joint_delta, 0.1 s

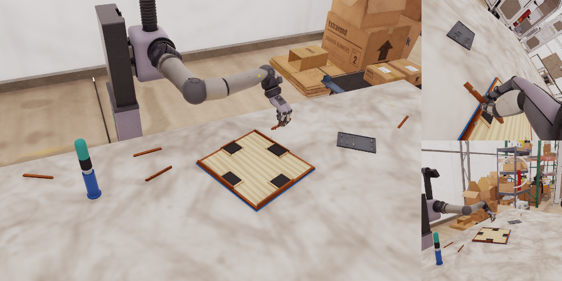R joints 138 90 41 103 -127 -85 85, 436 -487 92, -1 1 -100, 34 -94 -1, 1, tips 13 30 105, 20 44 106, 6 45 106, -8 36 48. Torso joints 662. Base. Camera -227 -1497 914, 27 74 -61, 94 -35 0

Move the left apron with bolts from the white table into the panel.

R500500500500500500500499t501512496i500498499m499495498r500499501 B491501500
